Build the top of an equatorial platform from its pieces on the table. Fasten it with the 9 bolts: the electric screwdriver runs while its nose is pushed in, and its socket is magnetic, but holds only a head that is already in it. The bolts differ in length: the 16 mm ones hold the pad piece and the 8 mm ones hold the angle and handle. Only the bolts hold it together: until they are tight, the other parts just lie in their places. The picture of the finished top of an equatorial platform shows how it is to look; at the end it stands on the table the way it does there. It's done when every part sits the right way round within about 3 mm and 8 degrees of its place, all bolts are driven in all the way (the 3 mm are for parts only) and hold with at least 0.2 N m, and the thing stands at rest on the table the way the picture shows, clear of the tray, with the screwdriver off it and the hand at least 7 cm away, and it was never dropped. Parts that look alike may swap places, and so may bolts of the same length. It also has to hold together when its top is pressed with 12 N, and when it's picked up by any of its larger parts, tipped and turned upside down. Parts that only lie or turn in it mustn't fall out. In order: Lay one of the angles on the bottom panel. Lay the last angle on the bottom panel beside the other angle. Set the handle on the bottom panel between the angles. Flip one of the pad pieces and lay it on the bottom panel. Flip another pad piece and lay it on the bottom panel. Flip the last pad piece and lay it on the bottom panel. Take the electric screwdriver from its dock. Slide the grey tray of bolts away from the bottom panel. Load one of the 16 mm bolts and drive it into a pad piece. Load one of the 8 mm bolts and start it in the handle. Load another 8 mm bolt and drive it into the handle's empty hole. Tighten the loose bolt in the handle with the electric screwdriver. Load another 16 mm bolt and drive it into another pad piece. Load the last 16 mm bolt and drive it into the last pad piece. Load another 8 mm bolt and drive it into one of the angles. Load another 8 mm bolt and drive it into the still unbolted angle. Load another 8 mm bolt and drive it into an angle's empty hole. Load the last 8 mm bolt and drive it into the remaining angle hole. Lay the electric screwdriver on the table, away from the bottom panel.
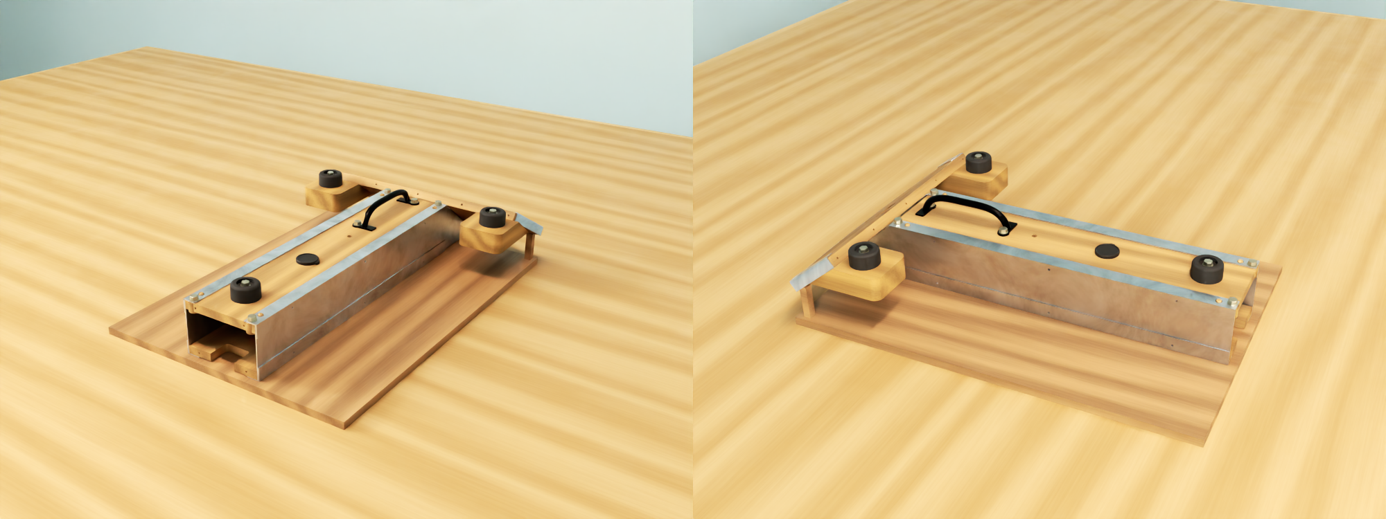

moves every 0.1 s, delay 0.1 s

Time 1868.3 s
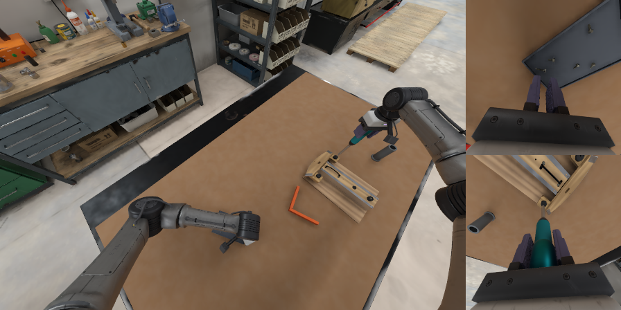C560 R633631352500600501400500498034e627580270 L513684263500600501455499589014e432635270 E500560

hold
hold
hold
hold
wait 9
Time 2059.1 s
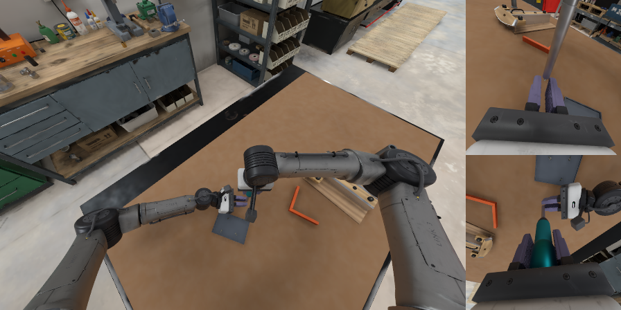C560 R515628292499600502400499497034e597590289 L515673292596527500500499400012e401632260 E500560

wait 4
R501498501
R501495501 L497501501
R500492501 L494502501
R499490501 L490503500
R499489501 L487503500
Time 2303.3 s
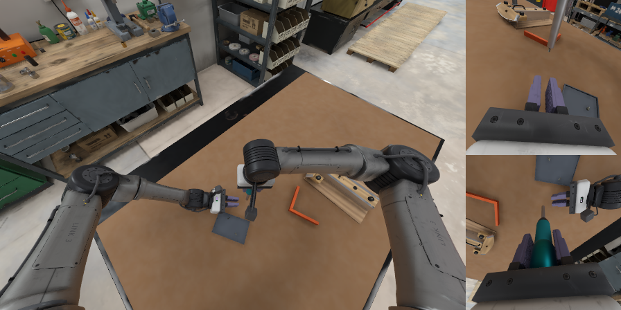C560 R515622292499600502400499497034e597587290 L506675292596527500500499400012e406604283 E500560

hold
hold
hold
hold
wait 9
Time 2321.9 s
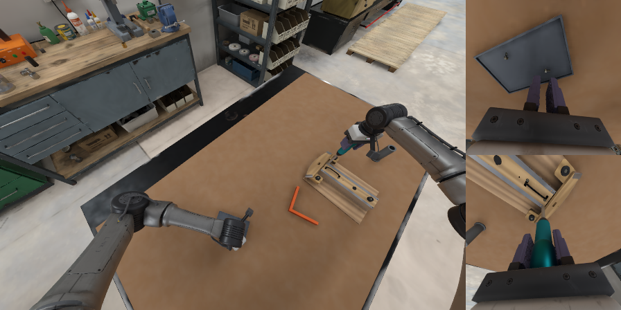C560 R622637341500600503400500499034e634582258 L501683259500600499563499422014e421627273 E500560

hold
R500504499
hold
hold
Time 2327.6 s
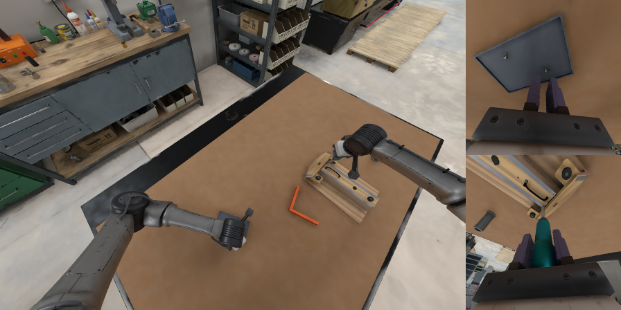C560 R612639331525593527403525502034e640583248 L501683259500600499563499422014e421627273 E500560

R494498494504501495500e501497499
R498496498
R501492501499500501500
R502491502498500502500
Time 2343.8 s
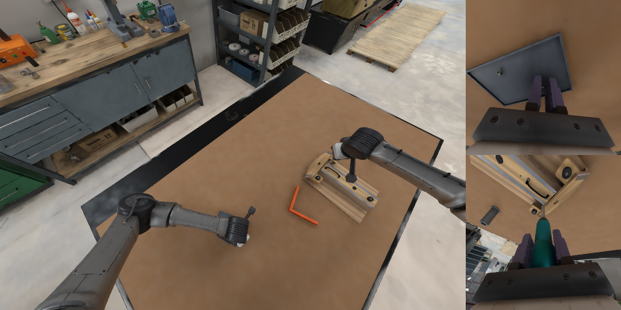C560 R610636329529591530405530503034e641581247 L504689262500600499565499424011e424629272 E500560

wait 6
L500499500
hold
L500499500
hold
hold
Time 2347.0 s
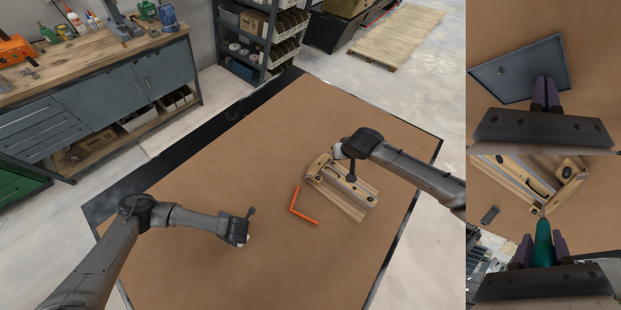C560 R610636329529591530405530503034e641581247 L504688261500600499565499424003e424629272 E500560

L500500500500500500507
hold
hold
hold
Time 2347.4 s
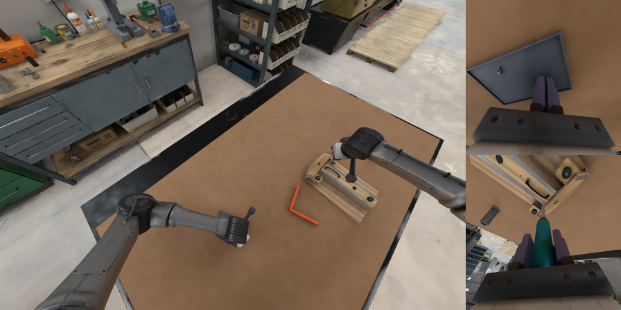C560 R610636329529591530405530503034e641581247 L504688261500600499565499424002e424629272 E500560

hold
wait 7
L500499500
L500497500
L500494501500502500500
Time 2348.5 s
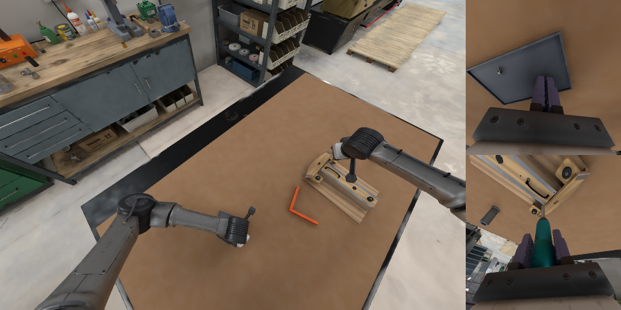C560 R610636329529591530405530503034e641581247 L504688261500600499565499424003e424629272 E500560

L501492503500506500500
L502491506500511500500
L503492508500516500500
L504494510500521500500
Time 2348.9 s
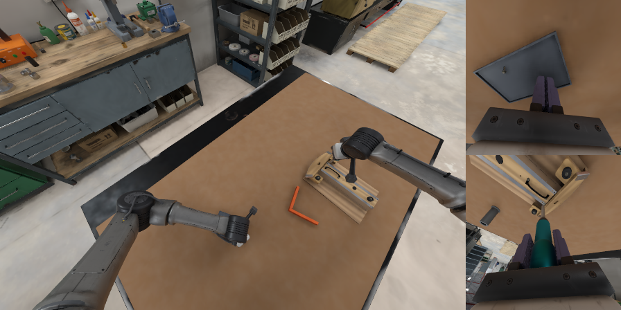C560 R610636329529591530405530503034e641581247 L504685262500600499557499418003e425627274 E500560

L505497513500527500500
L506499515500531500500
L507499515500533500500
L507499515500534500500
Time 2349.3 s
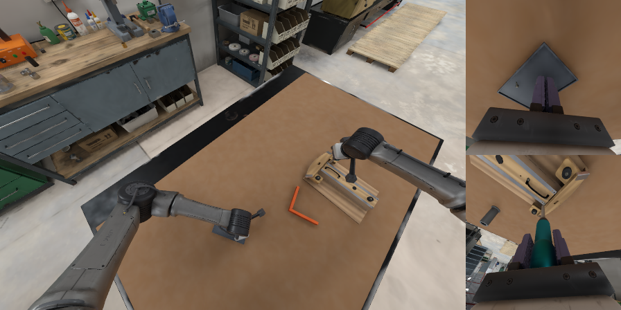C560 R610636329529591530405530503034e641581247 L507683267500600499521499402003e428620280 E500560

L507500515499534500500
L507500515500533500500
L507500515500531499500
L506500515500531500500
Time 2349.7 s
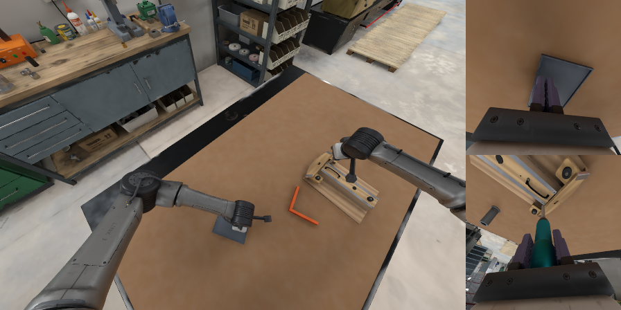C560 R610636329529591530405530503034e641581247 L510683274499600499471499404003e433613285 E500560

L506500516500532500500
L508500516500533500500
L508500516500534500500
L507501515500534500500
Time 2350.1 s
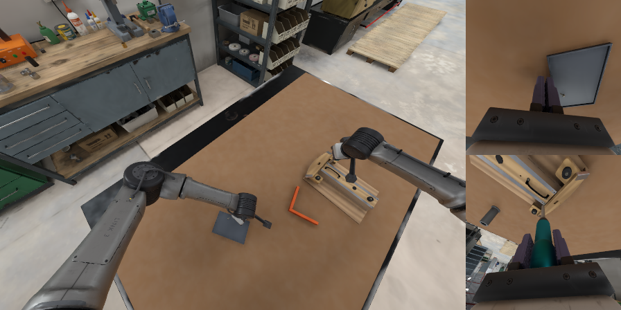C560 R610636329529591530405530503034e641581247 L513684280499600499429499430003e437606289 E500560

L507501515500533500500
L507501514500531500500
L506503513500528500500
L505505511500523500500
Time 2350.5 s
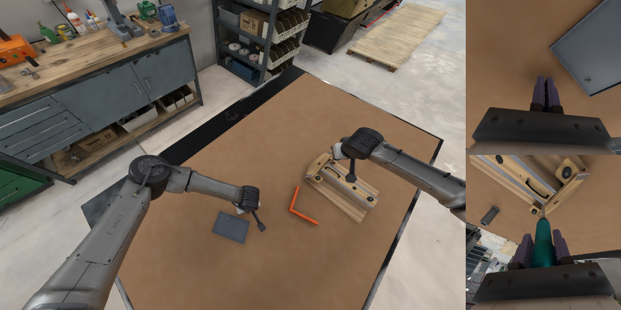C560 R610636329529591530405530503034e641581247 L516684286499600500404499472003e443601291 E500560

L503506508500516500500
L501507505500510500500
L501507503500505500500
L501506501
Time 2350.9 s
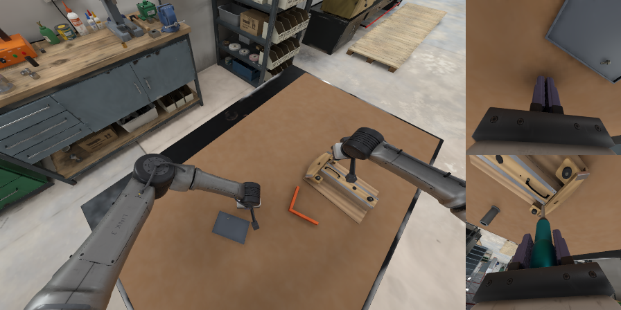C560 R610636329529591530405530503034e641581247 L517687290499600500400499499003e446601291 E500560

L501504500
L500502500
hold
hold
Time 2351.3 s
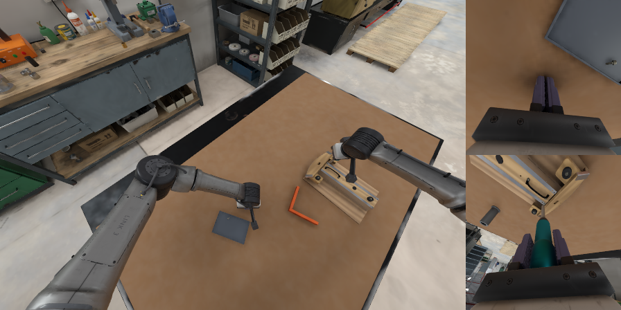C560 R610636329529591530405530503034e641581247 L517689290499600500400499500003e446602290 E500560

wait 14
L500500500500501500514
L500500500500501500507
hold
hold
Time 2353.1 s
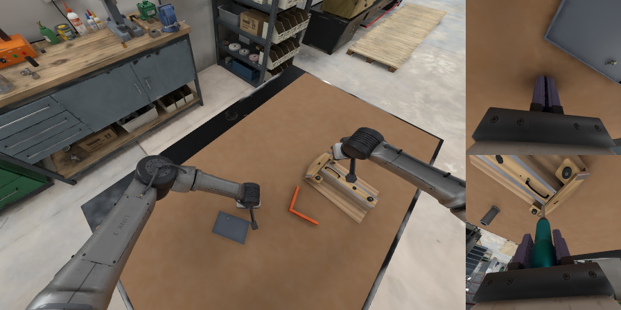C560 R610636329529591530405530503034e641581247 L517689290499600500400499501003e446602290 E500560

hold
L501500501500499500497
hold
L500500500
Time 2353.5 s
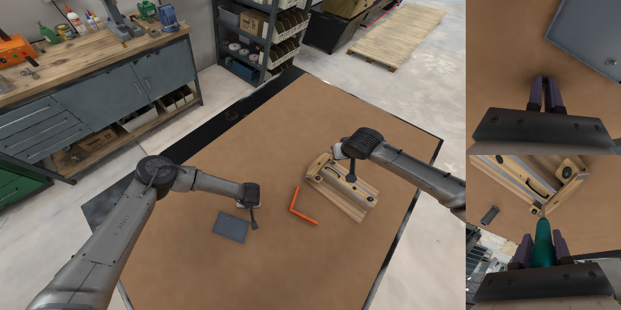C560 R610636329529591530405530503034e641581247 L517689290499600500400499500009e446602290 E500560

hold
L500500500500501500497
hold
hold
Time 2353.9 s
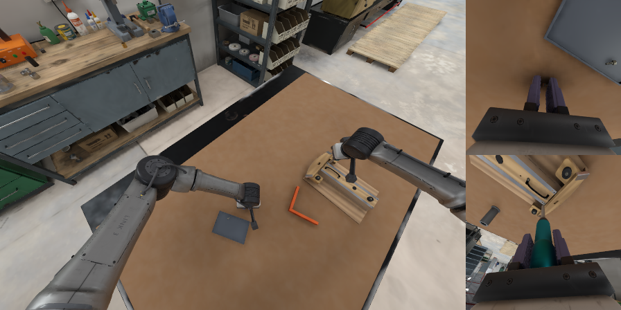C560 R610636329529591530405530503034e641581247 L517689290499600500400499500014e446602290 E500560

L499499501500498500500
L498496501500493500505
L498494501500486500505
L497496500500476500500
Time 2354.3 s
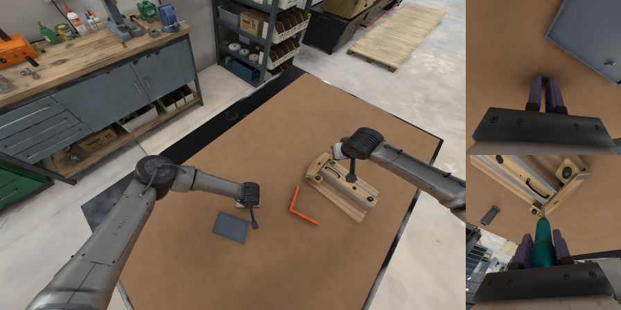C560 R610636329529591530405530503034e641581247 L517688290499600500400499496011e445602291 E500560

L496498500500468500500
L495500500500465500500
L495500500500464500500
L495500500500463500500e491507498
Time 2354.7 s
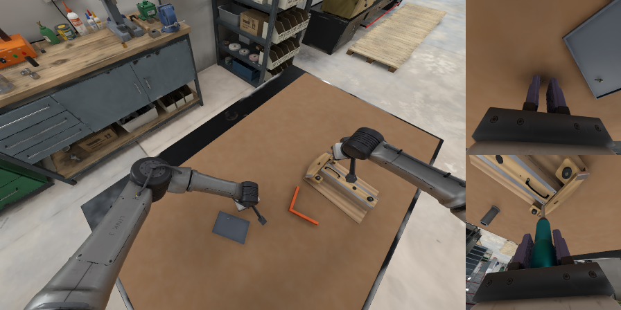C560 R610636329529591530405530503034e641581247 L516687290499600499411499453016e442604290 E500560

L495500500501464500500
L495500501501464500500
L495500500500464500500
L495501500500465500500
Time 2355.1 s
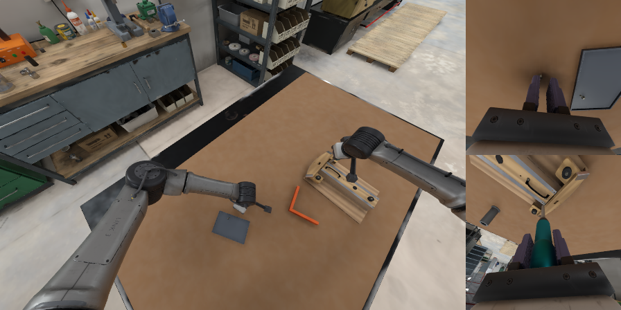C560 R609638332529591530405530502034e641584250 L513689292500600500451499413016e438609288 E500560

L496500500500468500500
L497500499500476500500
L499500499500486500500
L500500500500494500500
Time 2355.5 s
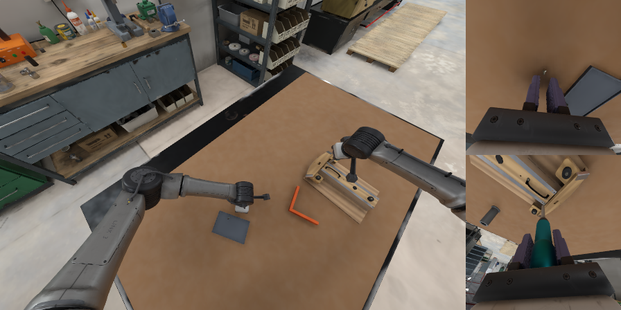C560 R609638332529591530405530502034e641584250 L511689292500600499496499400016e434614286 E500560

hold
hold
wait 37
L500500500500500500497
L500502500
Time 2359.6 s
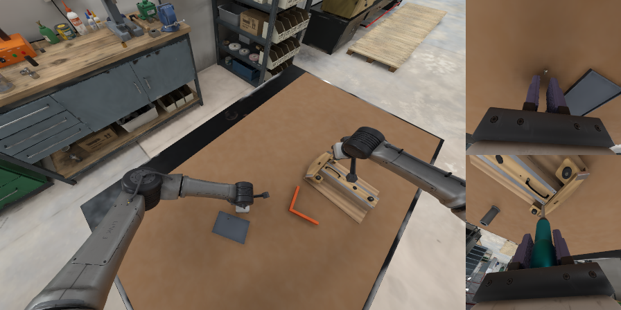C560 R609638332529591530405530502034e641584250 L511689292500600499501499400016e434614286 E500560

L500504501500499500500
L501505501
L502505501500499500497
L502506501
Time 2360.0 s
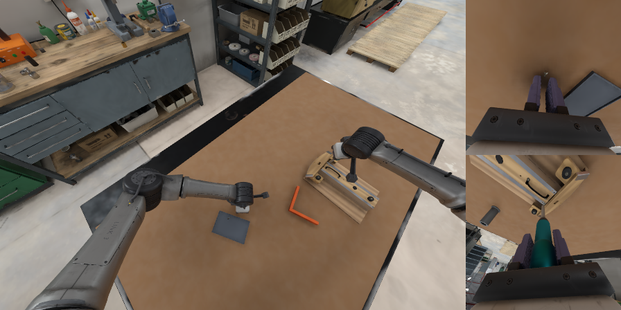C560 R609638332529591530405530502034e641584250 L511691292500600499502499400011e435615285 E500560

L501505500
L500503500
L499502500
hold
L500502501500500500503
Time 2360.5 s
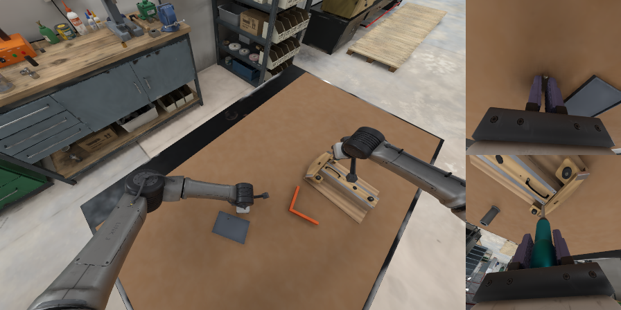C560 R609638332529591530405530502034e641584250 L511692292500600499502499400011e435616285 E500560

R500499500
hold
hold
L500502500500500500503
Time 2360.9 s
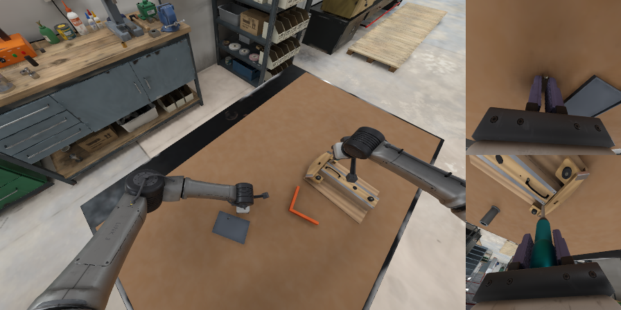C560 R609638332529591530405530502034e641584250 L511692292500600499502499400013e435616285 E500560

L500502501500500500497
hold
hold
hold
hold
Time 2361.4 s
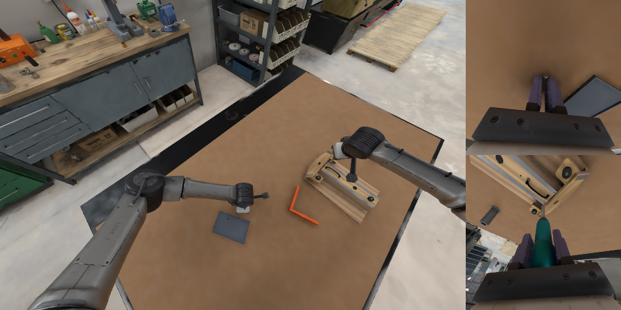C560 R609638332529591530405530502034e641584250 L511692292500600499502499400010e435616285 E500560

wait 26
L500502501500500500490
hold
hold
hold
hold
hold
hold
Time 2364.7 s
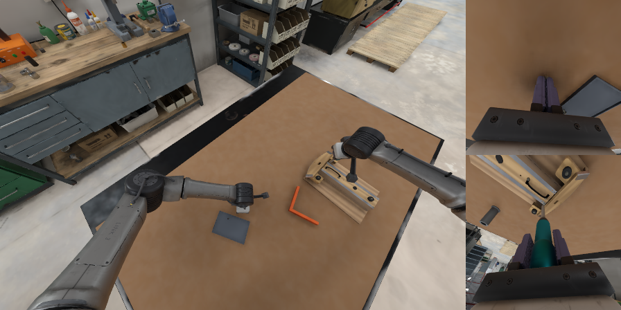C560 R609638332529591530405530502034e641584250 L511692292500600499502499400001e435616285 E500560

hold
hold
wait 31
L500501499
R500497500 L500499499
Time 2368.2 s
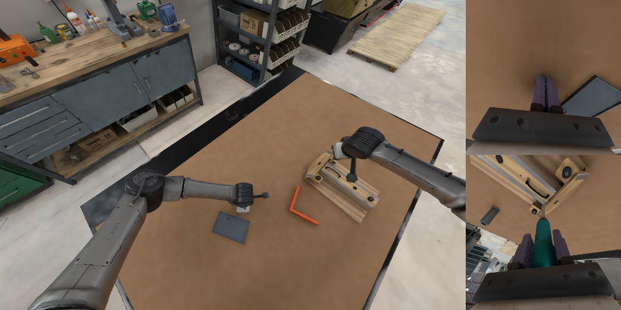C560 R609638332529591530405530502034e641584250 L511692292500600499502499400002e435616285 E500560

R499494500 L500496499
R495492499 L500492500500500498500
R490490497499500501500 L500490501500500495500
R481489493498500502500 L500489500500500490500
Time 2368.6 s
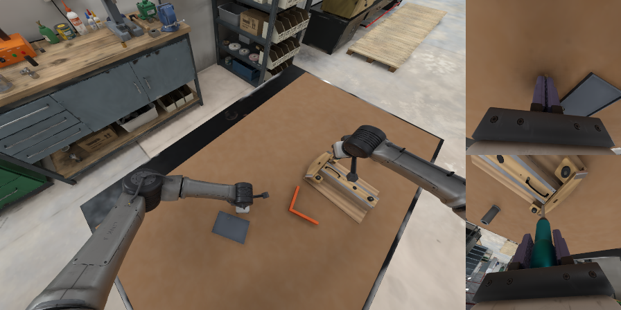C560 R607636331529591530404530502034e641583251 L511690292502600499502499400002e434615285 E500560

R473489490498500503500 L499488499500500485500
R467490487498500503500e496496509 L498490499500500480500
R463491485497500503500 L499492500500500476500e461506487
R461491484496500504500 L500493500500500474500
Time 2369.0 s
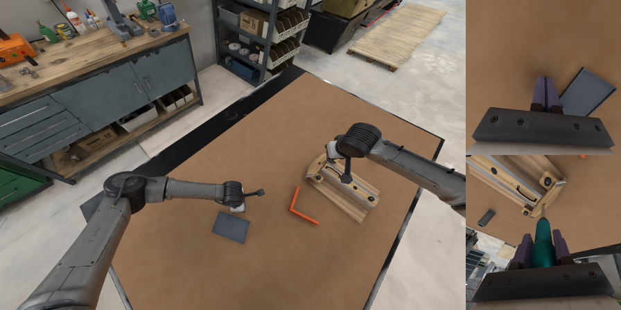C560 R595631326525593527403525501034e640581253 L511685292527596499502499400002e423615283 E500560

R458490483496500504500 L501493501500501473500
R458492482496500504500 L500494500500501472500
R459492482496500504500 L499493500500500472500
R460492485497500504500 L499493500500500474500e478503486
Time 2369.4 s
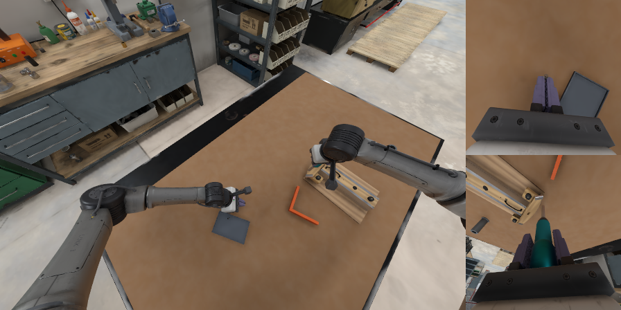C560 R577627318519596521402520500034e636582259 L511682292563577499501499400002e408620275 E500560

R462492488497500503500 L499493501500500476500e483502489
R465492489497500503500 L499492502500500478500e486514481
R467493488497500504500 L500493501500499480500e489531466
R467493485497500503500 L502494499500500482500
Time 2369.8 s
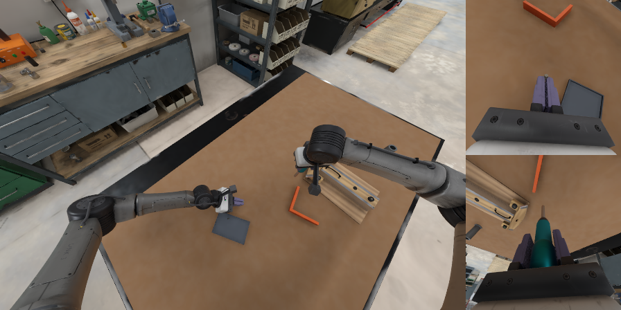C560 R561624312514598517401514499034e629583267 L510678293586551500501499400002e399623268 E500560

R462494483497500503500 L506493498500500483500
R458494483496500504500 L508491500501500485500
R457493484496500505500 L509492501501500490500
R459492484496499504500 L509495500500500495500
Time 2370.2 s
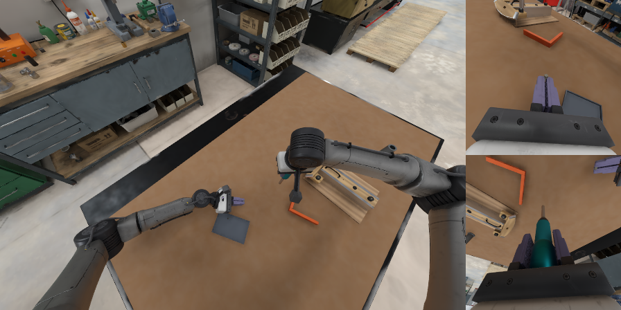C560 R544621305509599511400509498034e620584276 L512675292596529500501499400002e400638252 E500560

R459491483496499504500 L507496500500500498500
R458492482497500504500e471491521 L504497500
R461495484497500504500e473486519 L502499500
R467498488497500503500
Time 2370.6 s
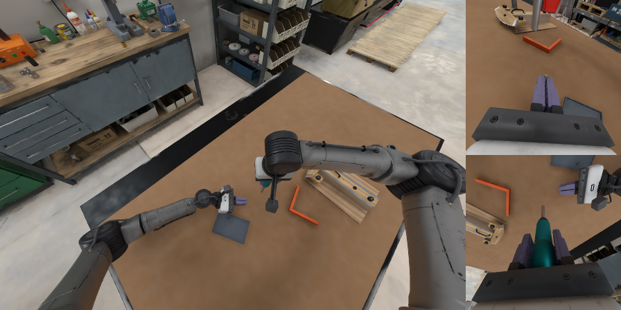C560 R526618297503600506400503497034e607584285 L515673292596527500501500400002e402640251 E500560

R475504490498500503500
R482509492498500502500
R490512496 L500500500
R496512499
